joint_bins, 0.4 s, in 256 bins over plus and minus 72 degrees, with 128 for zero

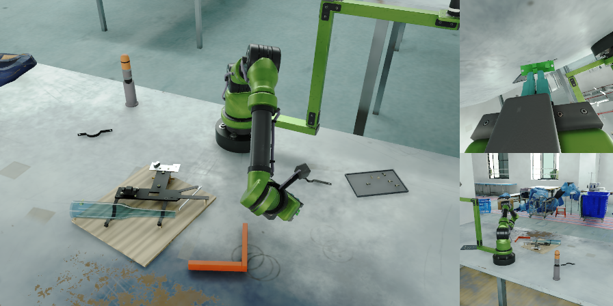R joints -33 52 -11 74 -10 123 -4, 311 257 84, -75 12 -65, -33 -92 21, 7. Camera 1054 430 787, -73 -33 -60, -41 91 0

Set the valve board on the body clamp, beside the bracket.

114 104 105 160 126 91 159 1
